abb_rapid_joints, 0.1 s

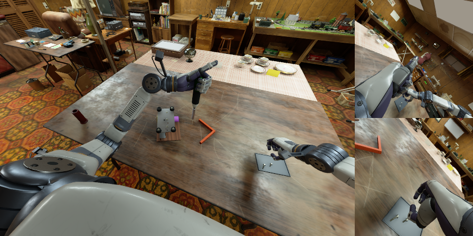R joints 68 68 -93 106 54 -37 35, 537 -295 82, 0 0 -100, 94 35 0, 7, tips 17 32 106, 18 63 107, 6 44 74, -10 40 66, -21 40 59. L joints 30 30 -17 116 92 -51 53, 499 41 404, -27 -96 -4, -96 27 -4, 0, tips 65 -95 80, 23 -36 62, 5 -31 62, -11 -29 60, -28 -41 73. Torso joints 705. Base. Head 22 49. Camera 122 29 653, 60 24 -76, 37 -93 0
T_ROB_R: MoveAbsJ [68.4,67.5,-93.3,106.4,53.6,-37.0,34.6], vmax, fine, tool0;
T_ROB_R: g_MoveTo 6.7;
T_ROB_R: Set_thumb [17.4,31.6,106.5];
T_ROB_R: Set_index [18.1,62.9,107.4];
T_ROB_R: Set_middle [6.1,43.5,74.1];
T_ROB_R: Set_ring [-9.6,40.3,65.7];
T_ROB_R: Set_little [-21.0,39.5,59.1];
T_ROB_L: MoveAbsJ [30.0,30.1,-16.6,115.6,92.3,-50.7,53.5], vmax, fine, tool0;
T_ROB_L: g_MoveTo 0.0;
T_ROB_L: Set_thumb [65.0,-95.3,80.0];
T_ROB_L: Set_index [22.7,-35.9,61.5];
T_ROB_L: Set_middle [5.3,-30.7,62.3];
T_ROB_L: Set_ring [-11.1,-28.5,59.6];
T_ROB_L: Set_little [-28.1,-40.6,72.5];
Set_torso [705.2];
Set_base [0.0,0.0,0.0];
Set_head [22.0,49.4];

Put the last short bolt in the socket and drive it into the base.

T_ROB_R: MoveAbsJ [68.3,67.6,-93.3,106.4,53.6,-36.9,34.6], vmax, fine, tool0;
T_ROB_R: g_MoveTo 6.9;
T_ROB_R: Set_thumb [17.4,31.6,106.4];
T_ROB_R: Set_index [17.8,63.1,107.3];
T_ROB_R: Set_middle [6.1,43.6,74.3];
T_ROB_R: Set_little [-21.7,39.3,58.7];
T_ROB_L: MoveAbsJ [34.6,26.7,-21.1,113.2,87.0,-49.5,56.9], vmax, fine, tool0;
T_ROB_L: Set_thumb [64.7,-95.4,80.0];
T_ROB_L: Set_index [22.0,-38.7,59.1];
T_ROB_L: Set_middle [5.4,-35.9,56.1];
T_ROB_L: Set_ring [-11.2,-32.9,54.7];
T_ROB_L: Set_little [-28.2,-40.5,70.9];
Set_head [21.9,49.4];
